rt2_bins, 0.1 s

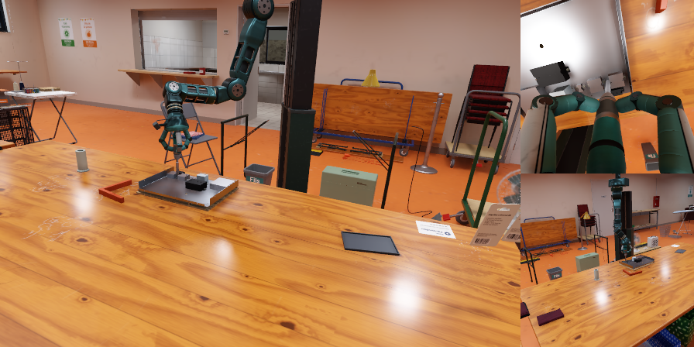R 402 198 123, 0 0 -100, 28 -96 -1, 24, tips 0 -21 135, 18 10 134, -17 10 133. Base. Camera 231 1474 494, -12 -93 -34, -99 11 5

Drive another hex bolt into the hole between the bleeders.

0 128 128 128 128 128 128 240 128 128 128 128 128 128 128 128 128 128 128 128
